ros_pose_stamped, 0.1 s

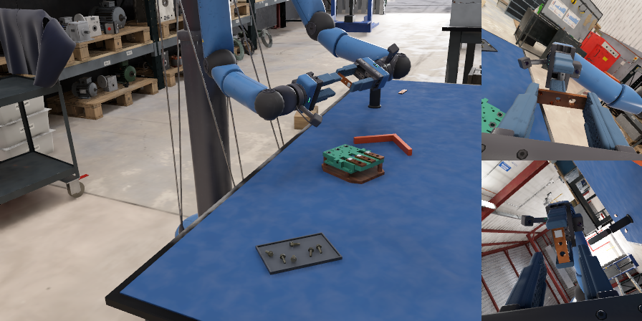R 439 -207 213, 41 91 3, -37 20 -91, 40. L 463 -153 216, -42 -91 0, -82 38 42, 56. Base. Camera 877 -1463 559, -47 79 -39, 87 49 -6
right_pose: {position: {x: 0.4388, y: -0.2070, z: 0.2132}, orientation: {x: -0.634, y: 0.290, z: 0.003, w: 0.717}}
right_gripper: {position: 0.0404}
left_pose: {position: {x: 0.4633, y: -0.1527, z: 0.2160}, orientation: {x: 0.501, y: -0.501, z: 0.240, w: 0.663}}
left_gripper: {position: 0.0556}
base: {forward: 0.0000, left: 0.0000, turn_left: 0.000}

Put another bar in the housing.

right_pose: {position: {x: 0.4391, y: -0.2070, z: 0.2128}, orientation: {x: -0.634, y: 0.290, z: 0.004, w: 0.717}}
left_pose: {position: {x: 0.4630, y: -0.1526, z: 0.2166}, orientation: {x: 0.501, y: -0.502, z: 0.241, w: 0.663}}
left_gripper: {position: 0.0457}
